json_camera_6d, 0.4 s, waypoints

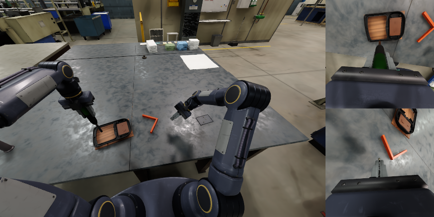R 68 67 752, -66 59 46, -65 -76 4, 2. L -363 30 533, 0 70 72, 97 -18 17, 30. Base. Head -9 46. Camera 685, 0 -69 -72
{"right": {"position": [0.068, 0.067, 0.752], "rotation": [-0.377, 0.273, -0.885, -0.646, -0.762, 0.041], "gripper": 0.002}, "left": {"position": [-0.363, 0.030, 0.533], "rotation": [-0.245, -0.694, 0.677, 0.969, -0.179, 0.168], "gripper": 0.030}, "base": [0.000, 0.000, 0.000], "head": [-0.159, 0.803]}

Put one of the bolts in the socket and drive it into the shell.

{"right": {"position": [-0.025, 0.083, 0.738], "rotation": [-0.402, -0.178, -0.898, -0.359, -0.872, 0.333], "gripper": 0.000}, "left": {"position": [-0.284, -0.010, 0.539], "rotation": [-0.413, -0.655, 0.633, 0.911, -0.300, 0.284], "gripper": 0.000}, "base": [0.000, 0.000, 0.000], "head": [-0.158, 0.803]}
